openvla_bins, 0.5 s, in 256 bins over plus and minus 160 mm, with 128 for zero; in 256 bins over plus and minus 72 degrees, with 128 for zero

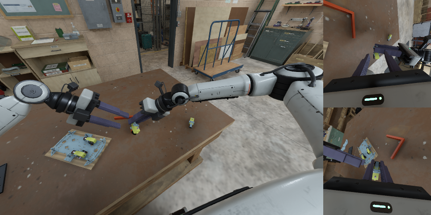R -131 66 505, -76 43 49, 61 20 77, 22. L -169 55 456, 69 37 62, 65 -69 -31, 56. Base. Head -18 43. Camera 552, 0 -73 -68

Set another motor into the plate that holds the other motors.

129 128 133 117 140 139 0 128 138 114 131 126 130 111 128 128 128 128 128
